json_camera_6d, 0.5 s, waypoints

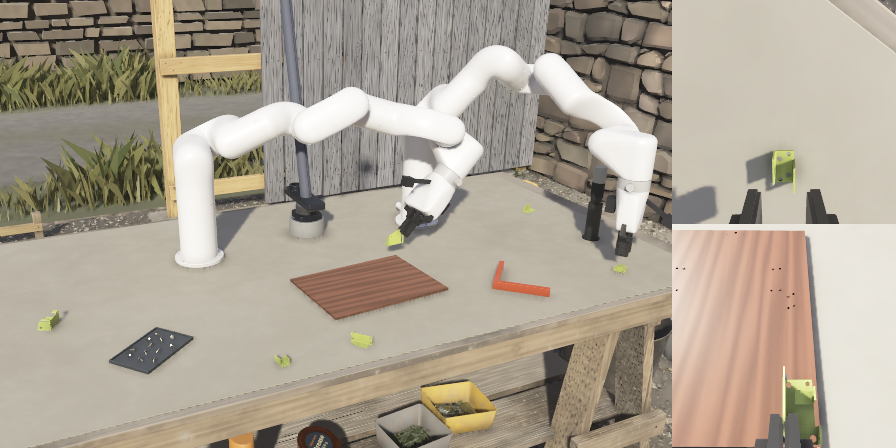R 185 7 1847, -62 78 -7, -50 -32 81, 0. L 723 52 1807, 0 93 36, -51 31 -80, 25. Camera 765, 1 -93 -36
{"right": {"position": [0.185, 0.007, 1.847], "rotation": [-0.607, -0.536, -0.587, -0.499, -0.318, 0.806], "gripper": 0.000}, "left": {"position": [0.723, 0.052, 1.807], "rotation": [0.858, 0.189, -0.478, -0.514, 0.306, -0.801], "gripper": 0.025}}

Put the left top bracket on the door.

{"right": {"position": [0.186, 0.023, 1.854], "rotation": [-0.606, -0.543, -0.581, -0.491, -0.319, 0.810], "gripper": 0.000}, "left": {"position": [0.723, 0.051, 1.807], "rotation": [0.857, 0.189, -0.479, -0.515, 0.305, -0.801], "gripper": 0.025}}
